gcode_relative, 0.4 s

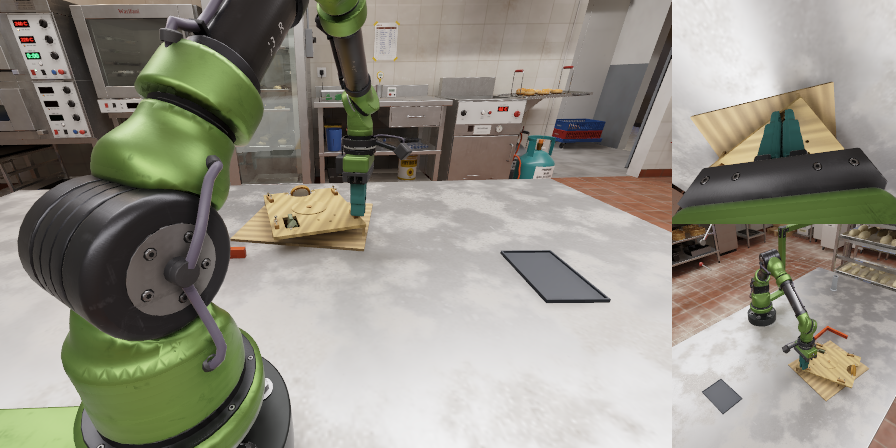R 446 -187 57, 0 1 -100, -96 27 0, 6. Camera -174 -122 314, 90 -2 -43, -3 -100 -1

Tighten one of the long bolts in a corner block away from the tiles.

G91 G1 X-2.8 Y2.1 Z1.0 A-0.2 B0.1 C-33.2 S7.2
